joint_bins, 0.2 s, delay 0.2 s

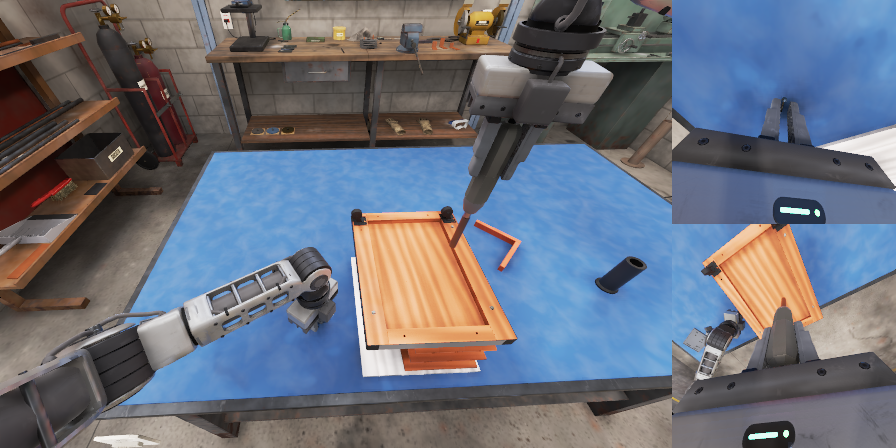R joints 106 48 -84 103 -76 104 -110, 422 -206 1171, 1 0 -100, -21 -98 0, 29. L joints 36 15 -66 82 38 -87 -68, 395 45 772, 0 0 -100, 82 -57 0, 12. Torso joints 490. Base. Head 0 45. Camera 121 0 1366, 71 0 -71, 0 -100 0

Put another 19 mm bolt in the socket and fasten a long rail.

128 128 128 128 128 128 128 0 128 128 128 128 128 128 127 18 128 128 128 128 128 128
